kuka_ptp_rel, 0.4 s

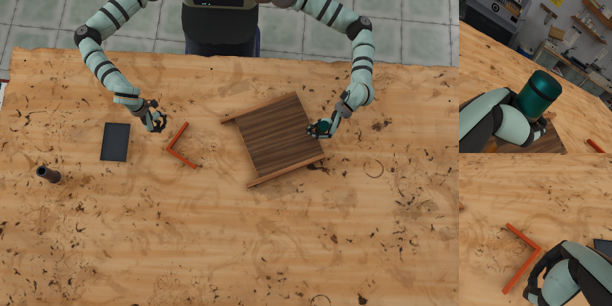R joints 91 67 -52 90 124 -92 106, 624 -158 108, -33 64 -69, 79 -22 -58, 0, tips 15 33 90, 16 42 91, 5 36 58. L joints 47 79 -10 86 -72 57 -149, 649 335 166, 10 -96 -27, -95 -17 26, 0, tips 12 -36 103, 19 -42 104, 4 -34 99. Torso joints 84. Base. Camera 1075 80 1466, -25 -1 -97, -5 100 1

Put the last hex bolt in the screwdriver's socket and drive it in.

R: PTP_REL {A1 -0.02, A2 -0.07, A3 -0.02, A4 -0.08, A5 -0.03, A6 0.01, A7 -0.03}
R: GRIP(0.4)
L: PTP_REL {A1 -7.89, A2 -2.49, A3 7.91, A4 2.38, A5 4.43, A6 -3.08, A7 -5.53}
L: GRIP(0.5)
